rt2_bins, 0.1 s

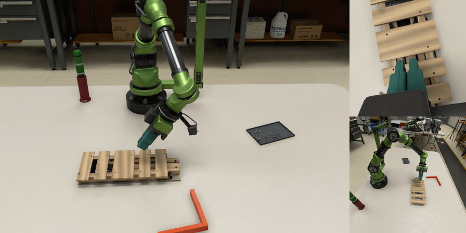R 415 14 117, -1 -57 -82, -100 0 0, 6. Camera 1177 86 723, -83 2 -56, 3 100 0

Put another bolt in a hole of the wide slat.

0 135 111 126 122 129 115 245
